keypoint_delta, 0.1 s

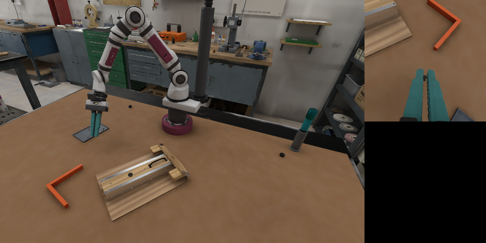R -353 491 629, -6 82 -57, -100 -6 3, 6. Camera 599, 2 55 83, 100 -4 0

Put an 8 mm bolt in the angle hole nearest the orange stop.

R523513476490474467499475469
